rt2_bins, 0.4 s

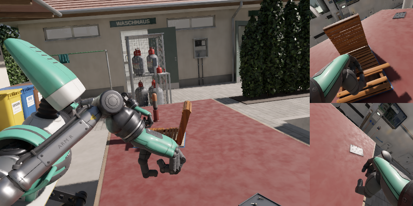R 488 -345 194, 0 1 -100, 100 -1 0, 13, tips 17 28 106, 17 67 108, 6 43 74, -10 40 66, -21 39 59. L 496 336 75, -7 -31 -95, -97 24 0, 2, tips 18 -34 107, 19 -57 109, 6 -44 66, -10 -41 59, -21 -41 54. Base. Camera 431 -795 481, 11 97 -22, 99 -14 -9

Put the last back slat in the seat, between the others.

0 128 128 128 128 128 128 221 128 128 128 128 128 128 128 128 128 128 128 128 128 128 128 126 142 112 127 128 118 255 128 128 128 128 128 128 128 128 128 128 128 128 128 128 128 128 128 128
